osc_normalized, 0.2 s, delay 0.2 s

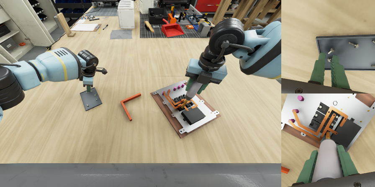R 477 -220 194, 0 0 -100, -37 -93 0, 36. L 618 320 31, -8 33 -94, -97 -24 0, 13. Base. Head 0 52. Camera 195 0 527, 61 0 -79, 0 -100 0

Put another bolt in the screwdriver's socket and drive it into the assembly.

[0.000, 0.000, 0.000, 0.000, 0.000, 0.000, 0.64, 0.000, 0.000, 0.000, 0.000, 0.000, 0.000, 0.77, 0.000, 0.000, 0.000, 0.000, 0.000]
